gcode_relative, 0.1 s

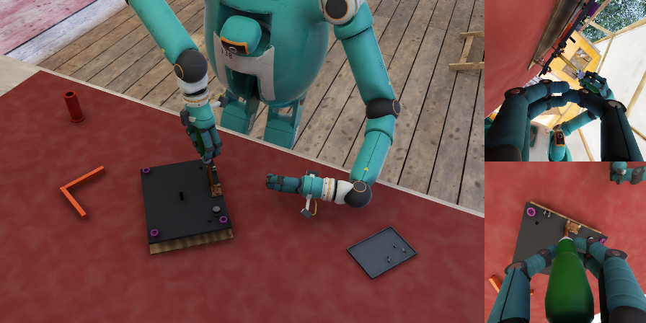R 484 65 173, 6 11 -99, 39 91 13, 19, tips 0 -18 145, 12 19 146, -12 16 146. L 434 217 94, 25 -97 0, 57 15 81, 0, tips 0 4 128, 12 -3 129, -12 -4 130. Base. Camera 1147 494 918, -64 -31 -70, -44 90 1

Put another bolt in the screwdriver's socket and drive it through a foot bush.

T1 G91 G1 X1.3 Y3.5 Z0.4 A-1.8 B0.6 C0.0 S3.6
